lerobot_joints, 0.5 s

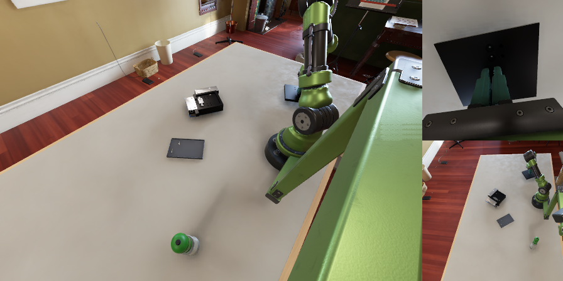R joints 30 38 -56 112 24 60 -59, 106 -374 59, 0 -1 -100, 90 44 -1, 8. Camera 28 444 537, 38 -45 -81, -76 -65 0
{"j1.pos": 30.0, "j2.pos": 37.6, "j3.pos": -55.8, "j4.pos": 112.2, "j5.pos": 23.7, "j6.pos": 60.3, "j7.pos": -58.7, "grip.pos": 8}

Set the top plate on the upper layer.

{"j1.pos": 6.1, "j2.pos": 33.6, "j3.pos": -65.0, "j4.pos": 121.2, "j5.pos": 24.3, "j6.pos": 59.3, "j7.pos": -34.4, "grip.pos": 0}
